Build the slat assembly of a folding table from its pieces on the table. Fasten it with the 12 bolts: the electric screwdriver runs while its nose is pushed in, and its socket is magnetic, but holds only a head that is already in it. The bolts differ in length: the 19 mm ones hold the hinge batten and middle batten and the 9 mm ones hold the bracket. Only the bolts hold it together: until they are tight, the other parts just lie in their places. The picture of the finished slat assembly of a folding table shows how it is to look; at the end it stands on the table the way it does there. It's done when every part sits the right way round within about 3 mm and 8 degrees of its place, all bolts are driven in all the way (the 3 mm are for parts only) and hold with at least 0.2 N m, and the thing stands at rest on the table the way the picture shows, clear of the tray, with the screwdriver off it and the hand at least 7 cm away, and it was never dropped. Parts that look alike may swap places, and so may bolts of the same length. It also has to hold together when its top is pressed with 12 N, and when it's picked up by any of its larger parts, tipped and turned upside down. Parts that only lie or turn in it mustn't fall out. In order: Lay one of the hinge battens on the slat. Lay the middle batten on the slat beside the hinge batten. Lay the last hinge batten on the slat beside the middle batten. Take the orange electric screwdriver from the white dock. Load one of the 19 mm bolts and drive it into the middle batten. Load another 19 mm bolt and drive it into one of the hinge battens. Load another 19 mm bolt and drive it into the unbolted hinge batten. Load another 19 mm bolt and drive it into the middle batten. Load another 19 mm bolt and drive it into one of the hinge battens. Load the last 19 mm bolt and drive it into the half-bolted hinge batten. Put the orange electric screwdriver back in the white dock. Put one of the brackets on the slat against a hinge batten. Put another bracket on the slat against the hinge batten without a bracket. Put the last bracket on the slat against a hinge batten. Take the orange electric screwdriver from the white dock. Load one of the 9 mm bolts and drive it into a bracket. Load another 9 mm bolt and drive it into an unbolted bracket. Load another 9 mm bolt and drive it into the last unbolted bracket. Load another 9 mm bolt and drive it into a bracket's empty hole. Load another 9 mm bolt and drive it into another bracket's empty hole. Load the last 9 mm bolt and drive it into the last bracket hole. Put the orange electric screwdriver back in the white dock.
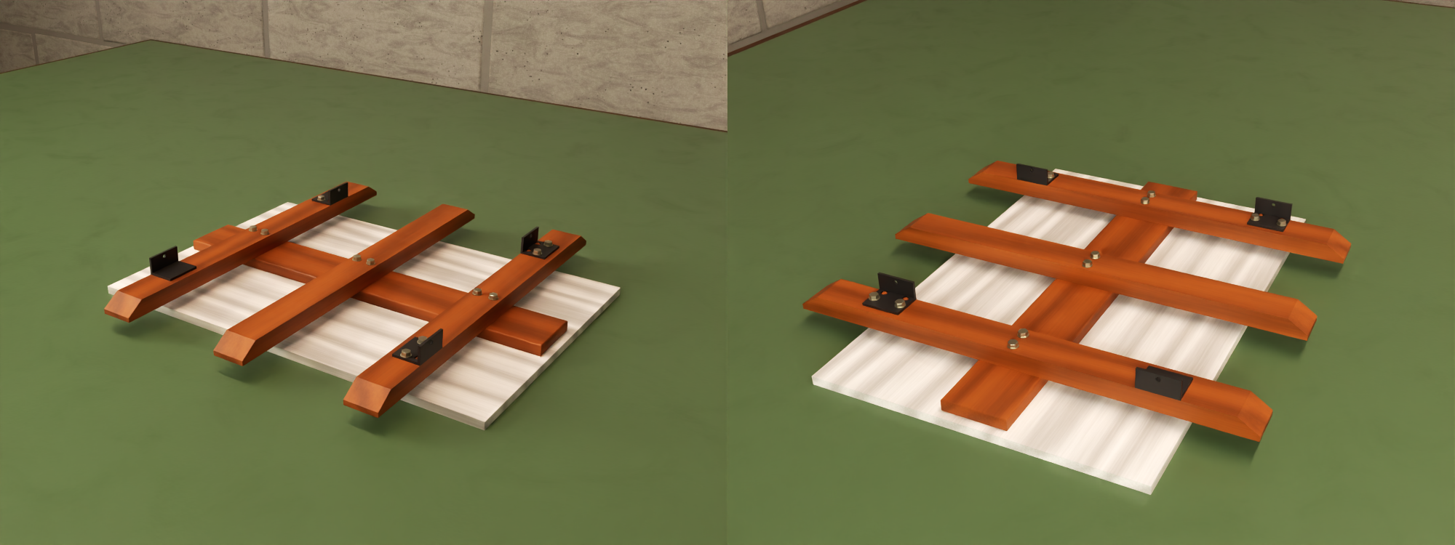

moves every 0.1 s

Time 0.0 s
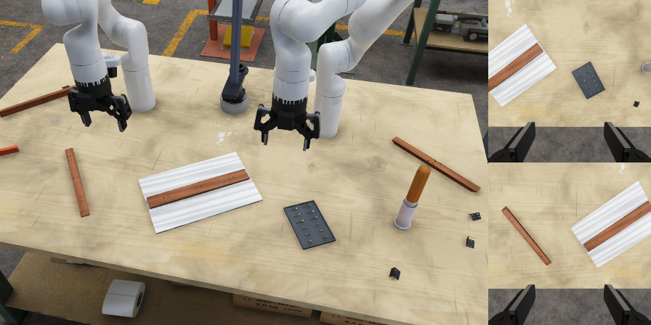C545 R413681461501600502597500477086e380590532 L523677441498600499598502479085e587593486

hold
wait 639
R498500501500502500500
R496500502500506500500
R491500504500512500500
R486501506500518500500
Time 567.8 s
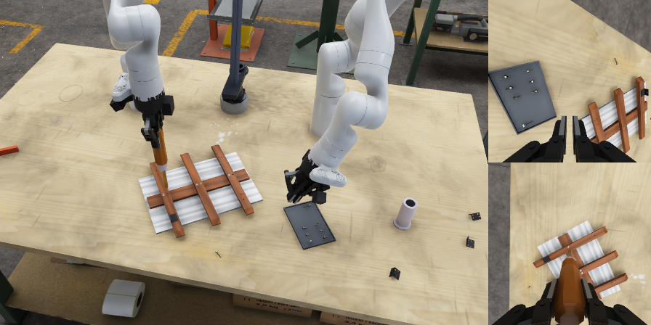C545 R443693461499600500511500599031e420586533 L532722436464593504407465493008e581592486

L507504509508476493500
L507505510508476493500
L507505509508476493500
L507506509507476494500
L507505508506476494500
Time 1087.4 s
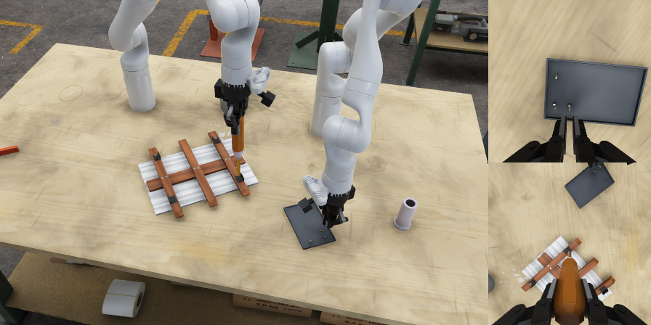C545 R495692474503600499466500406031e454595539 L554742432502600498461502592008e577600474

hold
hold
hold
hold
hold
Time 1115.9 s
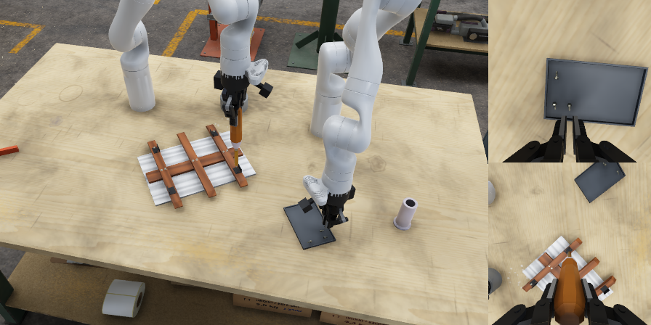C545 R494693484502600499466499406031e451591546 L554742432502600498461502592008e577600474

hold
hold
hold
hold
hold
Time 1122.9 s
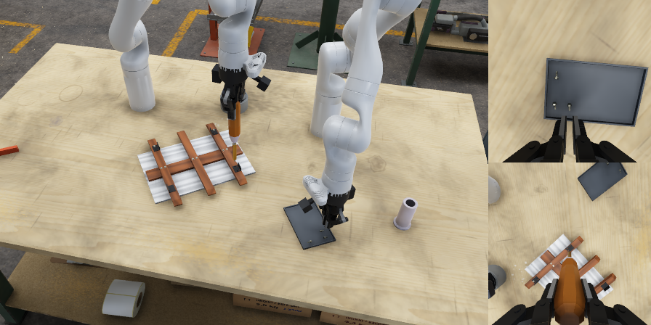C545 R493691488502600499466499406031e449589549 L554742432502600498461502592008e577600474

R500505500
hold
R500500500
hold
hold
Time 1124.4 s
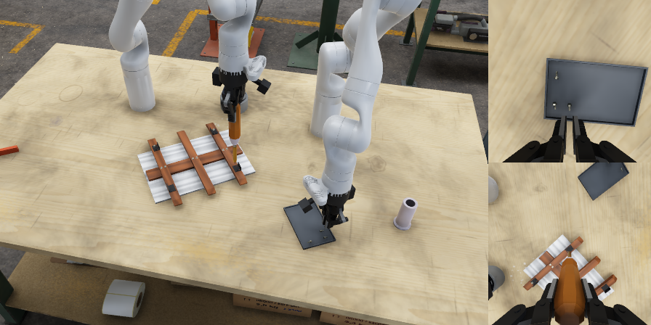C545 R493692488502600499466499406031e449589548 L554742432502600498461502592008e577600474

hold
hold
hold
hold
hold
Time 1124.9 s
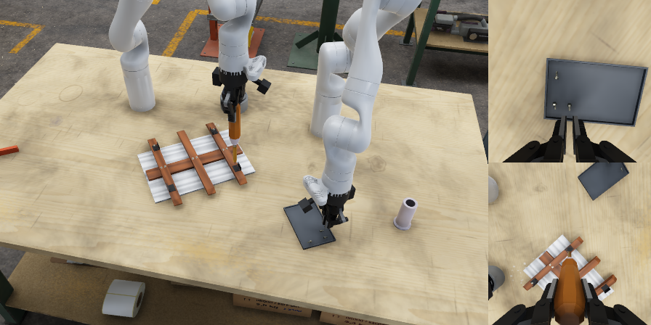C545 R493692488502600499466499406031e449589548 L554742432502600498461503592008e577600474

hold
hold
hold
hold
hold
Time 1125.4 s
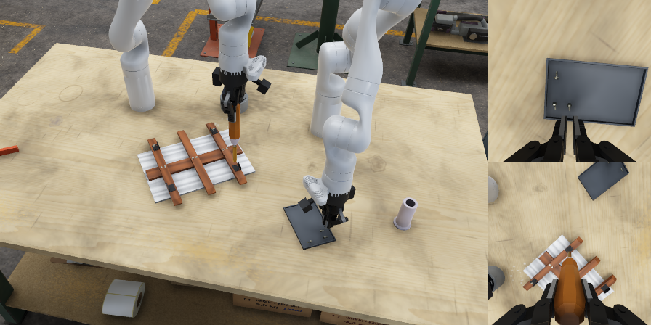C545 R493692488502600499466499406031e449589548 L554742432502600498461502592008e577600474

hold
hold
hold
hold
hold
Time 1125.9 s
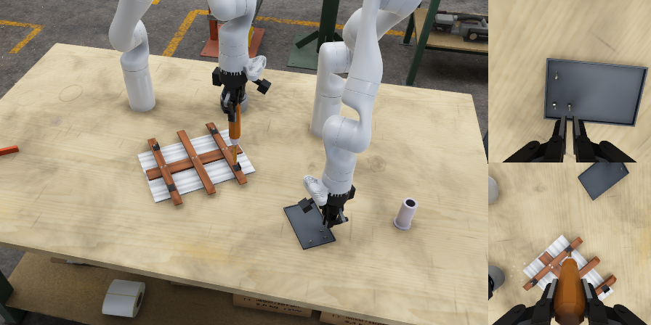C545 R493692488502600499466499406031e449589548 L554742432502600498461502592008e577600474

hold
hold
hold
hold
hold
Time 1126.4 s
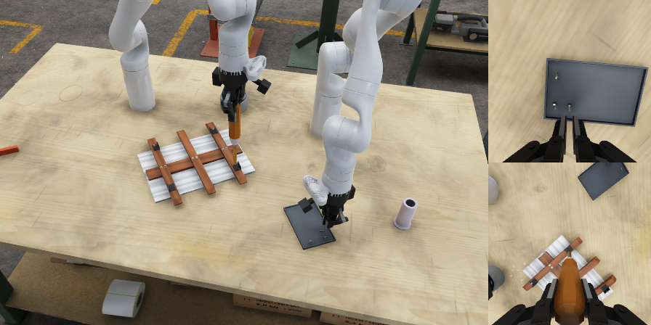C545 R493692488502600499466499406031e449589548 L554742432502600498461502592008e577600474

hold
hold
hold
hold
hold
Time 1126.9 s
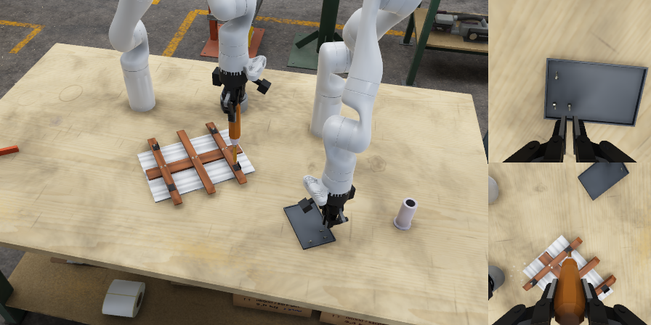C545 R493692488502600499466499406031e449589548 L554742432502600498461502592008e577600474

hold
hold
hold
hold
hold
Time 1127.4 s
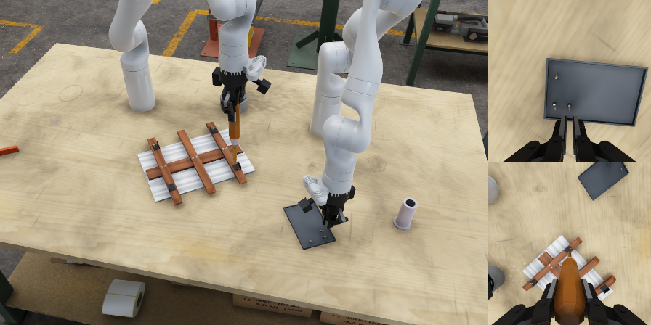C545 R493692488502600499466499406031e449589548 L554742432502600498461502592008e577600474

hold
hold
hold
hold
hold
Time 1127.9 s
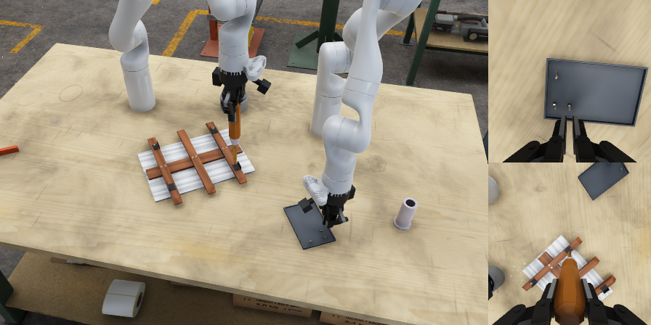C545 R493692488502600499466499406031e449589548 L554742432502600498461502592008e577600474

hold
hold
hold
hold
hold
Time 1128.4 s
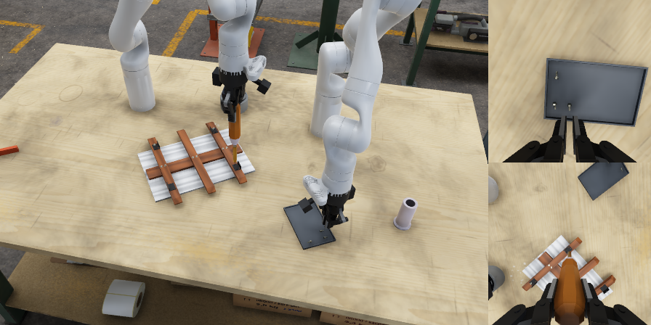C545 R493692488502600499466499406031e449589548 L554742432502600498461502592008e577600474

hold
hold
hold
hold
hold
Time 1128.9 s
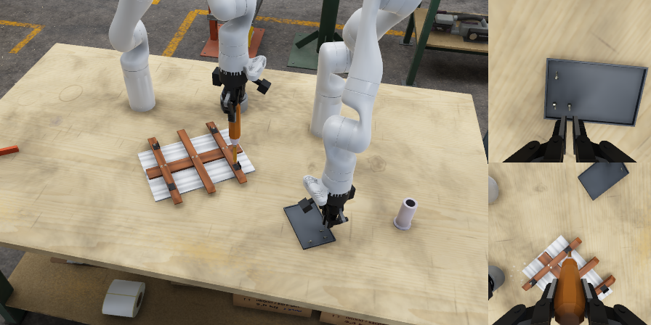C545 R493692488502600499466499406031e449589548 L554742432502600498461502592008e577600474

hold
hold
hold
hold
hold
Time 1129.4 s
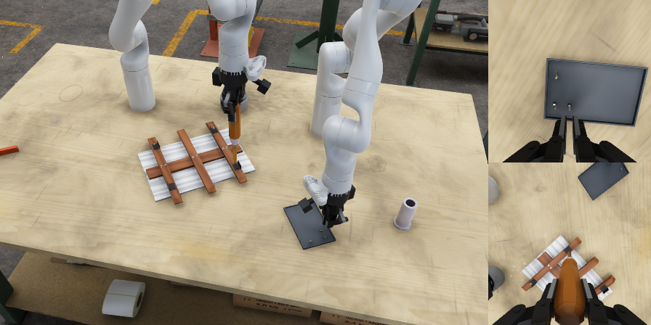C545 R493692488502600499466499406031e449589548 L554742432502600498461502592008e577600474

hold
hold
hold
hold
hold
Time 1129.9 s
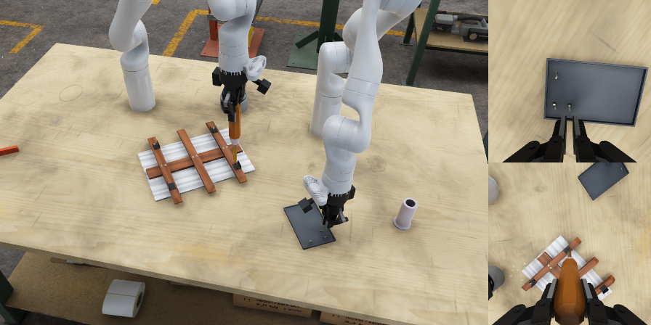C545 R493692488502600499466499406031e449589548 L554742432502600498461502592008e577600474

hold
hold
hold
hold
hold
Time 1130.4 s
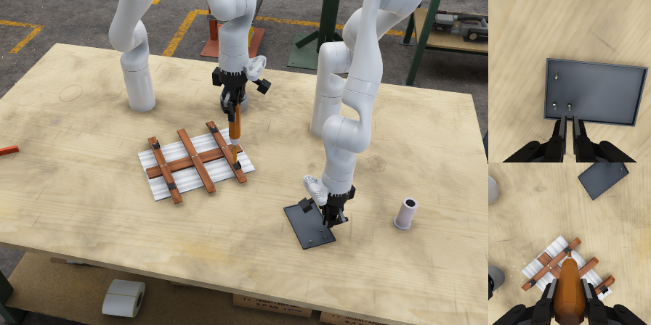C545 R493692488502600499466499406031e449589548 L554742432502600498461502592008e577600474

hold
hold
hold
hold
hold
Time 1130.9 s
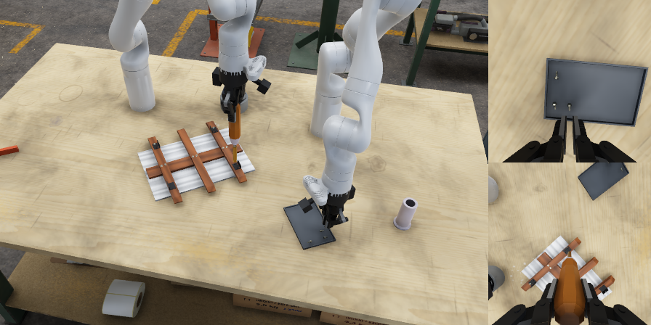C545 R493692488502600499466499406031e449589548 L554742432502600498461502592008e577600474

hold
hold
hold
hold
hold
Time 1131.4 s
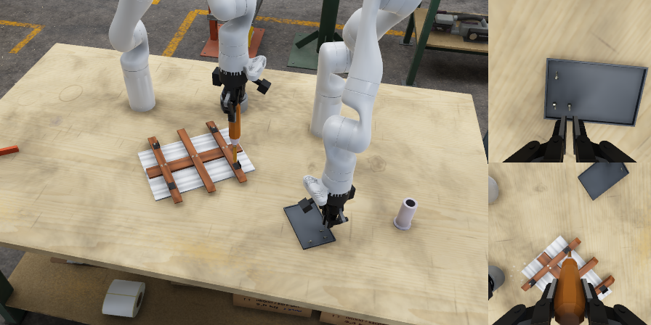C545 R493692488502600499466499406031e449589548 L554742432502600498461502592008e577600474

hold
hold
hold
hold
hold
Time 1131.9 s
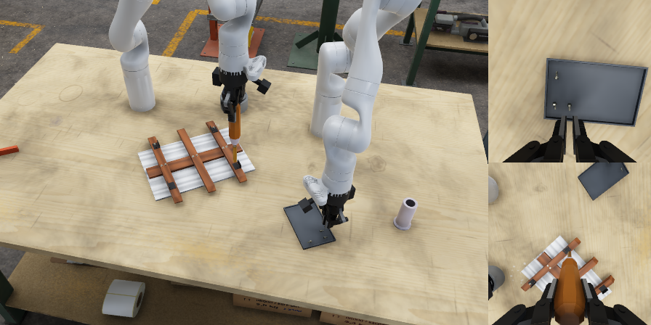C545 R493692488502600499466499406031e449589548 L554742432502600498461502592008e577600474

hold
hold
R500496500
R500493501
R500490503500500499500
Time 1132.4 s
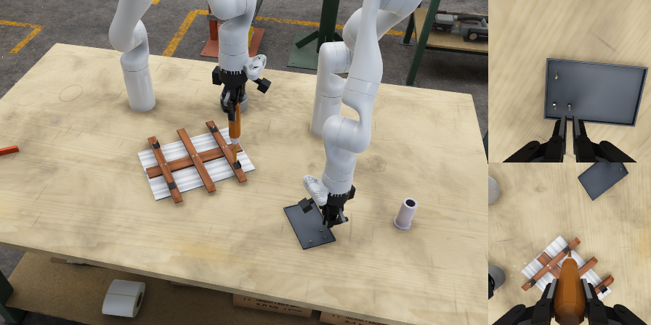C545 R493691488502600499466499406031e449589548 L554742432502600498461502592008e577600474

R499490506
R499494507
R499500506
R500505504
R500507501
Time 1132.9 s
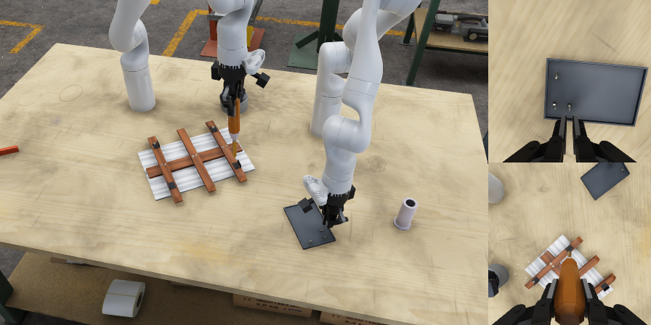C545 R493690490503600499466500406031e447587550 L554742432502600498461502592008e577600474

R500506500
R499504500
R500501500
hold
hold
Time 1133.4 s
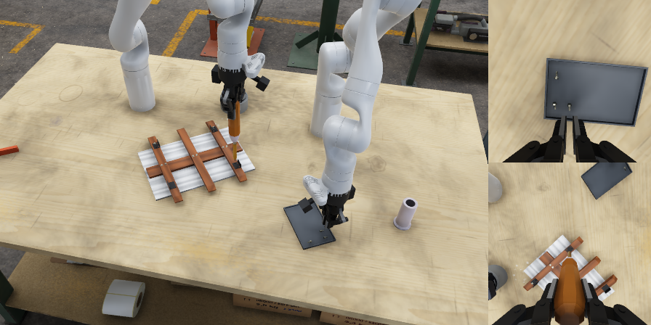C545 R493692491503600499466500406031e447588550 L554742432502600498461502592008e577600474

hold
hold
hold
hold
hold
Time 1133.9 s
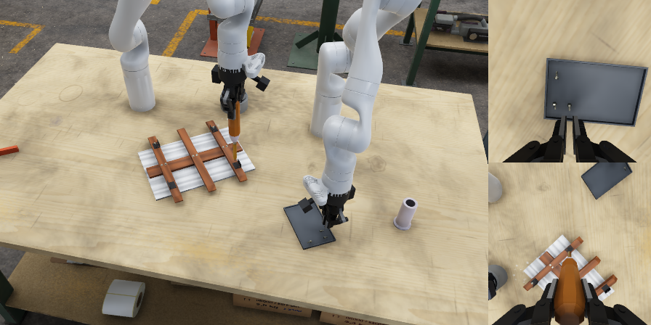C545 R493692491503600499466500406031e447588550 L554742432502600498461503592008e577600474

hold
hold
hold
hold
hold
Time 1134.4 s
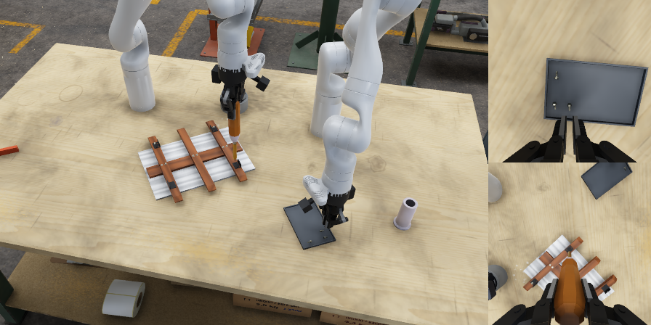C545 R493692491503600499466500406031e447588550 L554742432502600498461502592008e577600474

hold
hold
hold
hold
hold
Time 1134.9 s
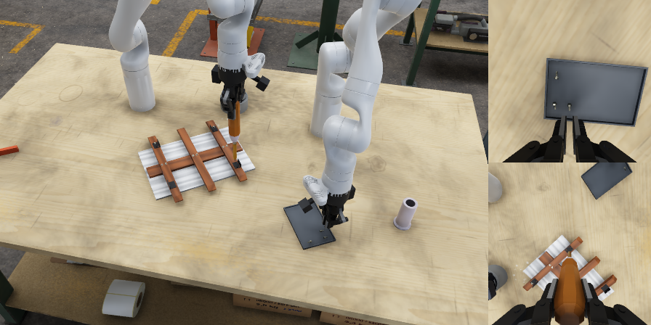C545 R493692491503600499466500406031e447588550 L554742432502600498461502592008e577600474

hold
hold
hold
hold
hold
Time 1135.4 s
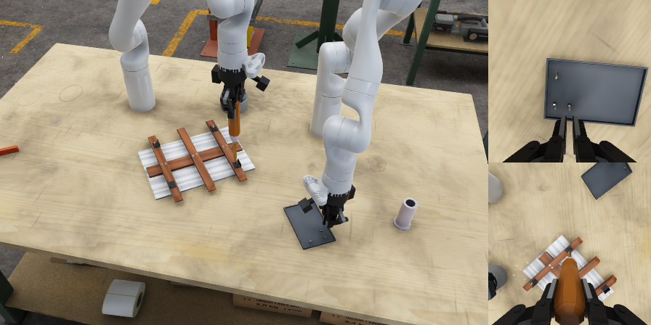C545 R493692490503600499466500406031e447588550 L554742432502600498461502592008e577600474

hold
hold
hold
hold
hold
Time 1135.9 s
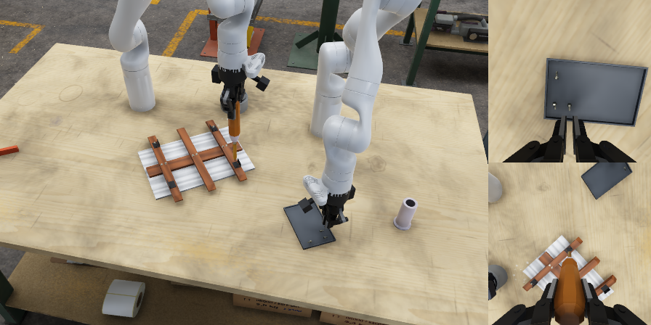C545 R493692491503600499466500406031e447588550 L554742432502600498461502592008e577600474

hold
hold
hold
hold
hold
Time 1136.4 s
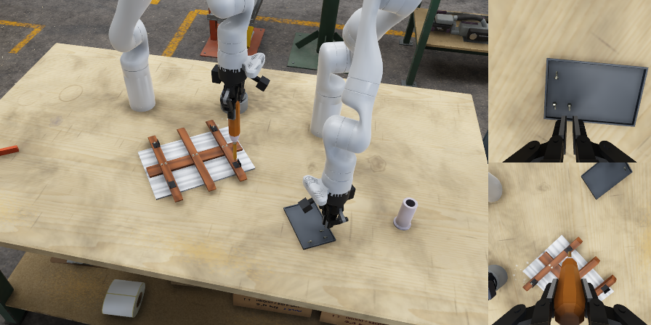C545 R493692491503600499466500406031e447588550 L554742432502600498461502592008e577600474

hold
hold
hold
hold
hold
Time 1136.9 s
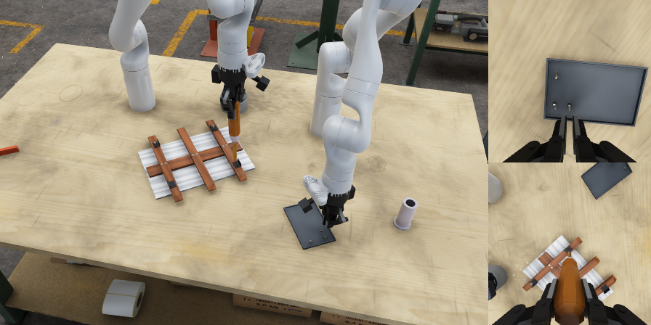C545 R493692491503600499466500406031e447588550 L554742432502600498461502592008e577600474

hold
hold
hold
hold
hold
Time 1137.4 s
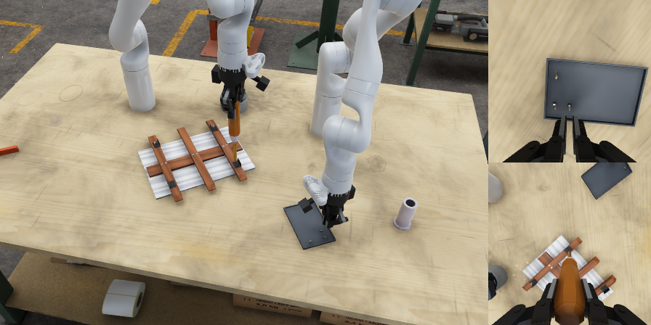C545 R493692490503600499466500406031e447588550 L554742432502600498461502592008e577600474

hold
hold
hold
hold
hold
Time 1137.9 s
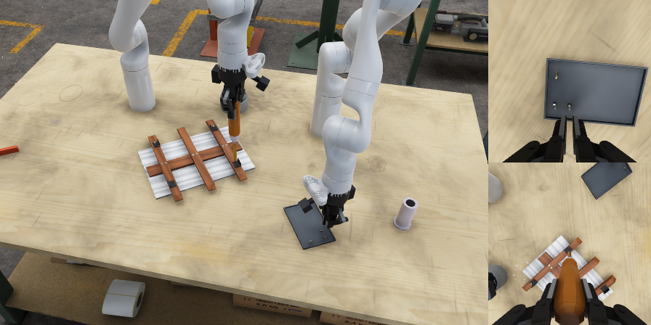C545 R493692491503600499466500406031e447588550 L554742432502600498461502592008e577600474

hold
hold
hold
hold
hold
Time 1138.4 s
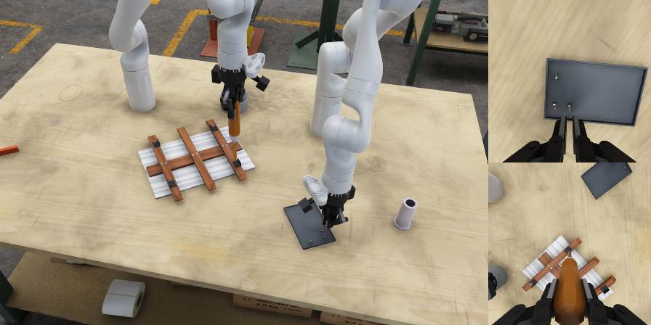C545 R493692491503600499466500406031e447588550 L554742432502600498461502592008e577600474

hold
hold
hold
hold
hold
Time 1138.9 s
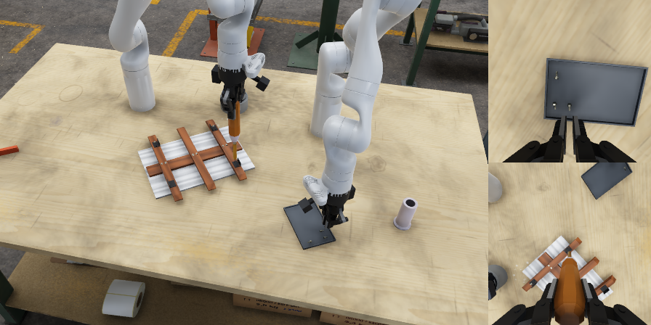C545 R493692490503600499466500406031e447588550 L554742432502600498461503592008e577600474

hold
hold
hold
hold
hold
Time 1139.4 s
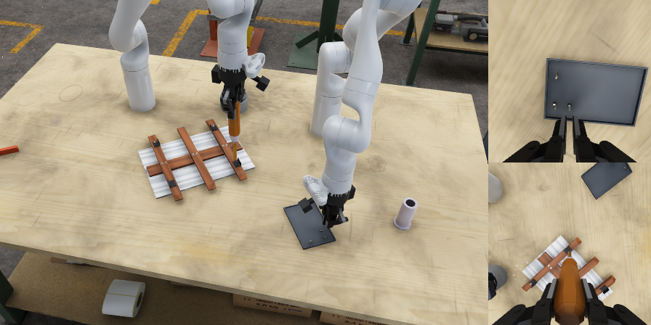C545 R493692491503600499466500406031e447588550 L554742432502600498461502592008e577600474

hold
hold
hold
hold
hold
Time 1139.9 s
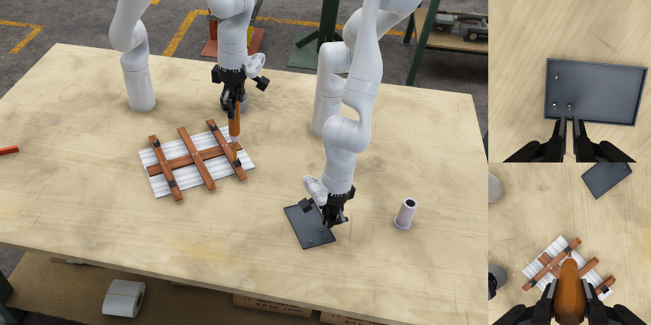C545 R493692491503600499466500406031e447588550 L554742432502600498461502592008e577600474

hold
hold
hold
hold
hold
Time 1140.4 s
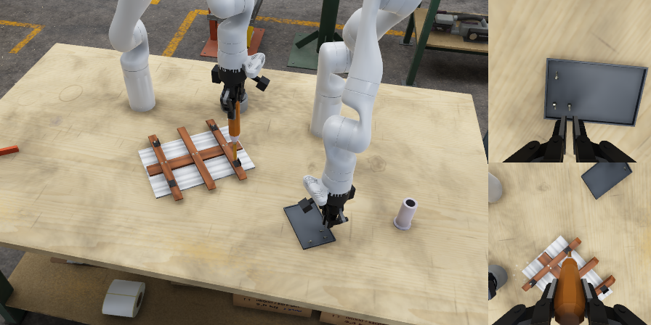C545 R493692491503600499466500406031e447588550 L554742432502600498461502592008e577600474

hold
hold
hold
hold
hold
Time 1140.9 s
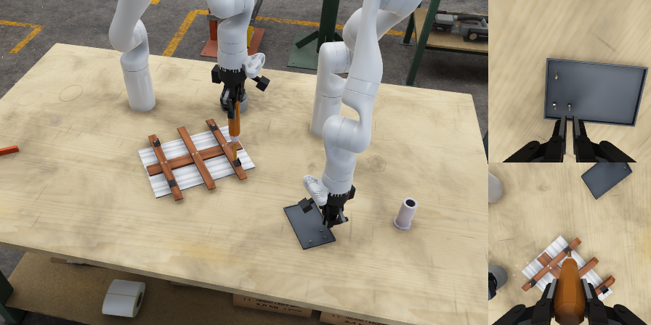C545 R493692491503600499466500406031e447588550 L554742432502600498461502592008e577600474

hold
hold
hold
hold
hold
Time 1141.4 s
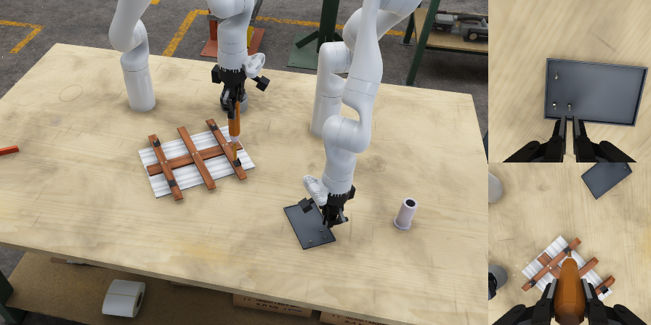C545 R493692491503600499466500406031e447588550 L554742432502600498461502592008e577600474

hold
hold
hold
hold
hold
